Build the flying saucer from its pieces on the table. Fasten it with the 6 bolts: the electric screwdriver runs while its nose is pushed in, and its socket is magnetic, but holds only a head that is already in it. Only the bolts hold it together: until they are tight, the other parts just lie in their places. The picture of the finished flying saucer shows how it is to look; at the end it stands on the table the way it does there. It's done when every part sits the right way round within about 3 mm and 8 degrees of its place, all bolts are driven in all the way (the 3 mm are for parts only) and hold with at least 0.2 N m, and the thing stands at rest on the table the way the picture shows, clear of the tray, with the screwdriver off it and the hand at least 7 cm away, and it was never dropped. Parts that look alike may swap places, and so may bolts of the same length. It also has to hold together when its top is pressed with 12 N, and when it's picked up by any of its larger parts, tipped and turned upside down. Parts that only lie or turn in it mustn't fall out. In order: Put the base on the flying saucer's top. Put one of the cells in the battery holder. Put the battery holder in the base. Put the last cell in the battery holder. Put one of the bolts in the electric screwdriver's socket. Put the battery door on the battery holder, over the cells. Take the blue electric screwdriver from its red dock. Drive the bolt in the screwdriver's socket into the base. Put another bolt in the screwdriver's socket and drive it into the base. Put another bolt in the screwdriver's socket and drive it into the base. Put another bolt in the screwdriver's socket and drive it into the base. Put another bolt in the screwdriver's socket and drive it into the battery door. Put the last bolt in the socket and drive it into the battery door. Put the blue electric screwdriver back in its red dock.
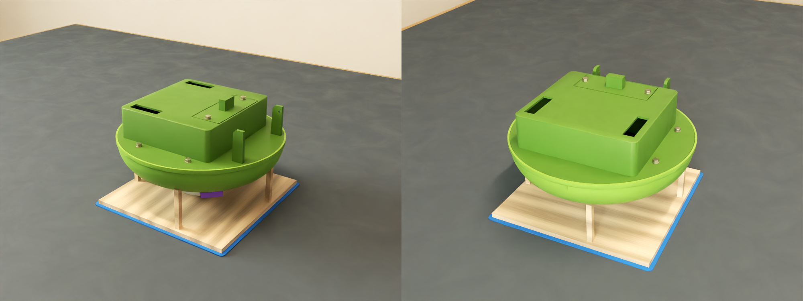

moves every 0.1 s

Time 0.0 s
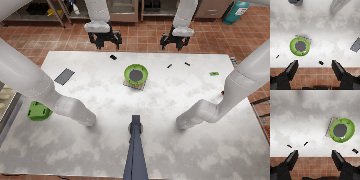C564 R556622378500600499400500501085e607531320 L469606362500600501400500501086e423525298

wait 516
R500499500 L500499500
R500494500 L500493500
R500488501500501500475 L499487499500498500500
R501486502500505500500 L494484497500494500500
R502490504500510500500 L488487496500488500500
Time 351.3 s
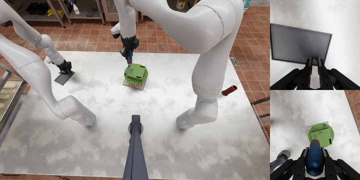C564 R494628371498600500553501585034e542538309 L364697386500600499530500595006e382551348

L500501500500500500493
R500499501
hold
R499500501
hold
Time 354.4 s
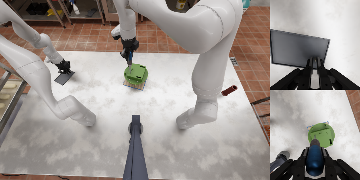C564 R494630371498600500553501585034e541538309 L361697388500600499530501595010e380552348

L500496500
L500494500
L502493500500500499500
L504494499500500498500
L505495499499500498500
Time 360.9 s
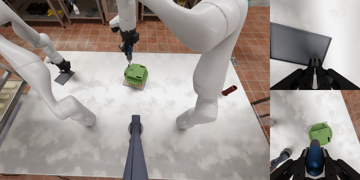C564 R494619371498600500553501585034e543537310 L363697388504600499523500597002e380553349

hold
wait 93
L500498499
L500492499
L501483500500499500500
L504477500499496499500
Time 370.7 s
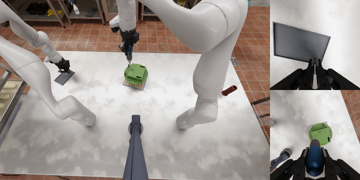C564 R494619371498600500553501585034e543537310 L363693387504600498522501598002e381551347

L510477498496490497500
L518483495493482494500
L525491493491475491500
L529497491489470490500
L532500490488467490500
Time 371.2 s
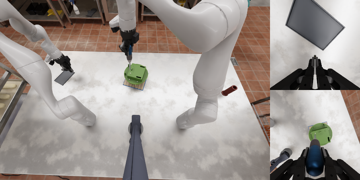C564 R494619371498600500552501585034e543537310 L373686385517598490488512599002e385549347

L533501491488467490500
L532500492487468490500
L532500492484469491500
L532500492482471493500
L531499492481472493500
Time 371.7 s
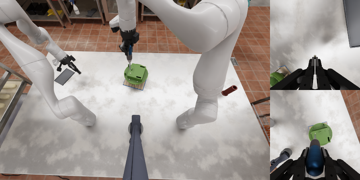C564 R494619371498600500553501585034e543537310 L392686381542589481437543565002e387553354

L531499492480472493500
L531498493479472493500
L532499492478472494500
L532499492477475495500e513516522
L532499492476477496500
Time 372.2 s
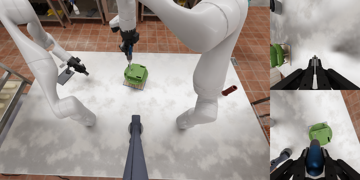C564 R494619371498600500553501585034e543537310 L407685378560576475424564513002e390560363

L530499493476479496500
L528499492475479496500
L529498492474479496500e510522521
L530498493473479497500
L531499493471481497500e519527524
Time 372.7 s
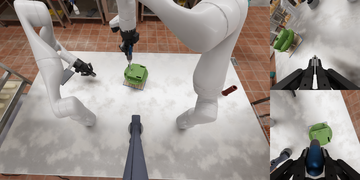C564 R494619371498600500553501585034e543537310 L424684374576557470436558449002e396570374

L531500492469483497500e530535530
L531499492468485498500e536539531
L531498492468486498500
L531498491469487498500
L531500491471488498500
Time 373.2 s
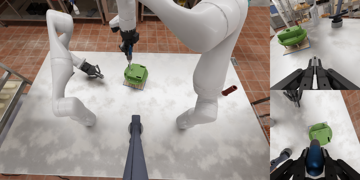C564 R494619371498600500552501585034e543537310 L440684370587535464456517412002e410587387

L531501491478490499500
L529504491486493499500
L524504492493496500500
L519505493
L512503495
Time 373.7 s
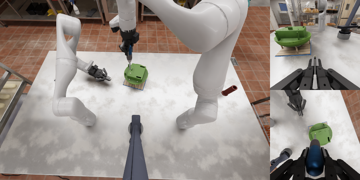C564 R494619371498600500552501585034e543537310 L453686366590527466465501406002e416594390

L505501497500500500500
hold
hold
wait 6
R500497500
R500492500
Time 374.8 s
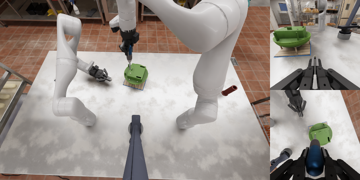C564 R494619371498600500552501585034e543537310 L454686365590527466465501406002e417594390

R497486500500501500500
R490485498500502500500
R480491496500504500500
R468504493500507500500
R458514491500509500500e469518502
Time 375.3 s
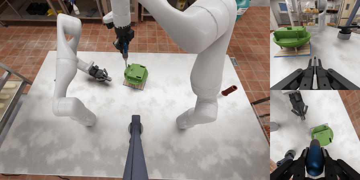C564 R486615370498600500558501582034e539540311 L454686365590527466465501406002e417593390

R454519490500510500500
R453519490500510500500
R454519491500510500500
R458521491500509500500
R469523494500507501500
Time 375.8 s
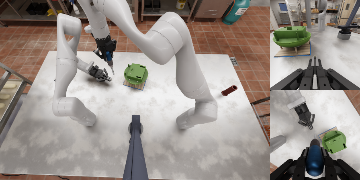C564 R464625365499600500570501571034e521552313 L454686365590527466465501406002e417593390

R481523499500504501500
R492521500500502501500
R497516500
R500507500
hold
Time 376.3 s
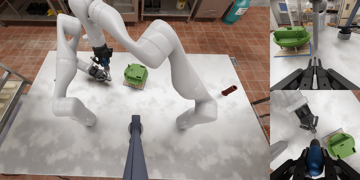C564 R457636364498600500574501567034e517556313 L454686365590527466465501406002e417594390

hold
R500499500
hold
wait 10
R500501501
R500505501
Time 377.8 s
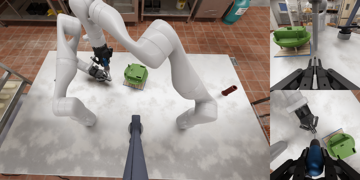C564 R457636364498600500574501567034e517555313 L454686365590527466465501406002e417594390

R500508501e496503497
R500509501
R499506501
R499504501
R500502500500501500500
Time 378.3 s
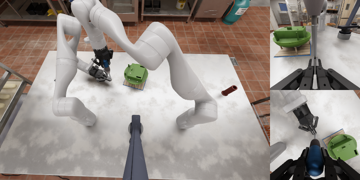C564 R457640364498600500574501567034e516557312 L454686365590527466465501406002e417594390

R500501500
R500500500500498500500
R500500500500495500500
R500500500500497500500
R500499500500503500500
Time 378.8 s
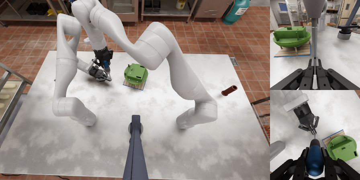C564 R457641364498600500572501569034e516557312 L454686365590527466465501406002e417594390

R500499500500506500500
R501499499501507500500
R501500500501503500500
R500499501500497500500
R500500502500494499500
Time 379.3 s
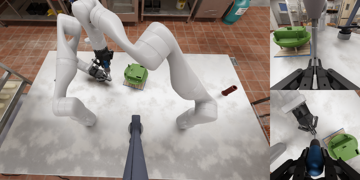C564 R457641364498600500575502566034e516557312 L454686365590527466465501406002e417594390

R500499500500493500500
R500499499501497500500
R500499500500503500500
R500499500500504500500
R500499501500502500500
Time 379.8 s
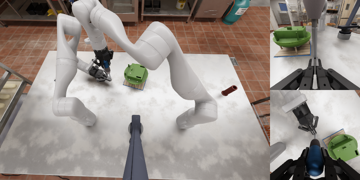C564 R457641364498600500574502567034e516557312 L454686365590527466465500406002e417594390

R500499500
hold
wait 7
L500500500500500500514
L500500500500500500505
hold
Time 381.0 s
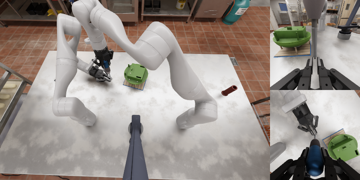C564 R457641364498600500575502567034e516557312 L454686365590527466465500406011e417594390

hold
hold
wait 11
R500498500 L499500501
R500492500 L495499502
R501485501 L489497503
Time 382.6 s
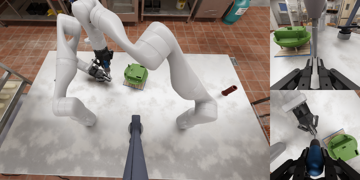C564 R457640364498600500575501567034e516556312 L453686366590527466465501406011e416594390

R504477503500499500500 L482492504
R510474507500498500500 L477486504
R520473511500496500500 L473480502
R528475515500494500500 L471476499
R533477518500494500500 L472479498
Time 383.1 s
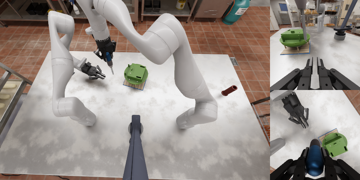C564 R464628369498600500571501571034e522552315 L441678367590527466465501406011e409588387

R534478518500493500500 L475484499
R535481518500493500500 L482492499
R536485518499493500500e517490505 L487496500
R538489519500493499500 L494500499
R539493520500493499500
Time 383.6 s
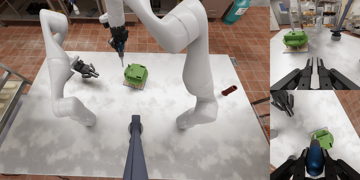C564 R483619379498600500561501579034e532545317 L432673366590528466465501406011e403586385

R538497519500493500500
R537501519500494500500
R527507514500496500500 L500500500
R517512510500497500500
R508515504
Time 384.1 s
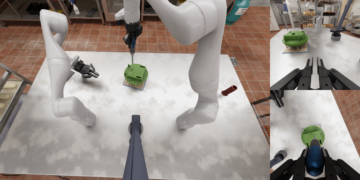C564 R498621387498600499553502585034e540542320 L432673366590527466465501406011e403586385

R503512502
R500507500
hold
hold
hold
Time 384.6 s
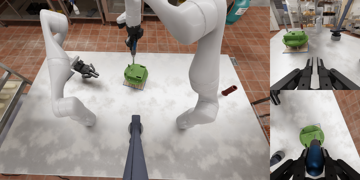C564 R500625388498600499553502585034e540542320 L432673366590527466465500406011e403586385

hold
hold
hold
hold
hold
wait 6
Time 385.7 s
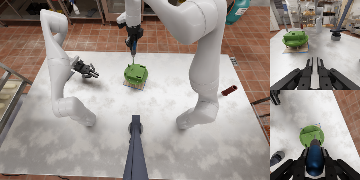C564 R500625388498600499553502585034e540542320 L432673366590527466465500406011e403586385

hold
hold
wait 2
R499500500
R499502501
R499504501
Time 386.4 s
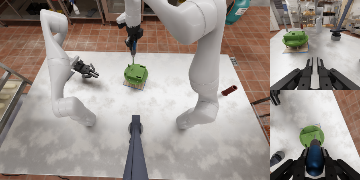C564 R499626388498600500553502585034e540542320 L432673366590527466465500406011e403586385

R499505501
R499503501
R500502500
R500501500
hold
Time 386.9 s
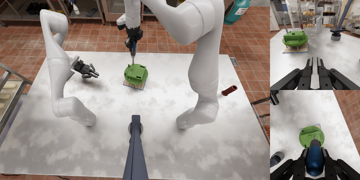C564 R499628388498600499553502585034e540542321 L432673366590527466465500406011e403586385

R500499499
hold
hold
R500498501
hold
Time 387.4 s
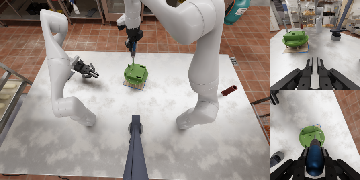C564 R499628388498600500552502585034e540542321 L432673366590527466465500406011e403586385

R499499501
hold
R499500499
R501500498
hold
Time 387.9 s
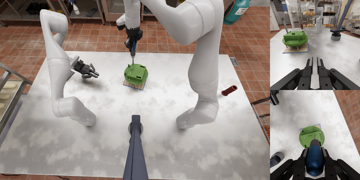C564 R499628388498600499553502585034e540542321 L432673366590527466465500406011e403586385

R501499500
R500499502
hold
R499500500
hold
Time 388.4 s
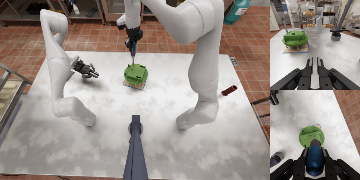C564 R499628389498600499553502585034e540542321 L432673366590527466465500406011e403586385

R500501499
hold
hold
hold
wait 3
R500499500
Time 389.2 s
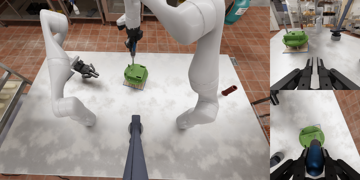C564 R499628388498600500553502585034e540542321 L432673366590527466465500406011e403586385

R500497500
R500496500
R500497501
hold
R501500500
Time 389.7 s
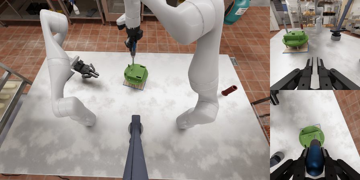C564 R499628389498600499553502585034e540542321 L432673366590527466465500406011e403586385

hold
hold
hold
R501499501
R500499501
hold
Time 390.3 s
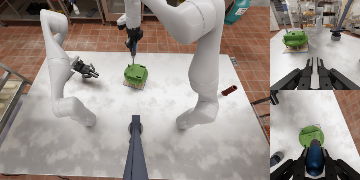C564 R500628389498600499553502585034e540542321 L432673366590527466465500406011e403586385

R498500499
R499500498
R500499498
R502498500
hold
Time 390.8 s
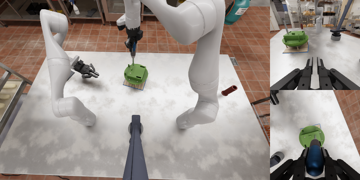C564 R499628388498600500552501585034e540542321 L432673366590527466465500406011e403586385

R501499501
R499500500
hold
R500501500
R500501500
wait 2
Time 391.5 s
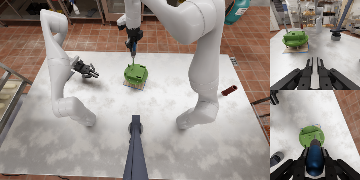C564 R499628388498600499553502585034e540542321 L432673366590527466465500406011e403586385

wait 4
R500499500
R500495500
R499491500
R499488501
R500491500
hold
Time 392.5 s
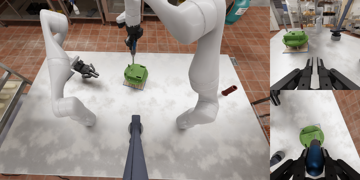C564 R499625388498600499553502585034e540542321 L432673366590527466465500406011e403586385

hold
hold
hold
hold
hold
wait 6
